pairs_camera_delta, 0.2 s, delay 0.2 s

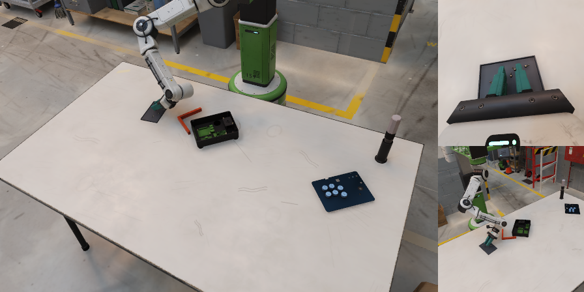R -325 -207 1752, -71 23 66, 34 -71 62, 22. Base. Camera 1897, -9 -68 -73

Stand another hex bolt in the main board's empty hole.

position x=-3 y=+5 z=+4 rotation rx=-0.2 ry=-1.7 rz=-1.9 grip=-11 | base forward=+0 left=+0 turn_left=+0.0
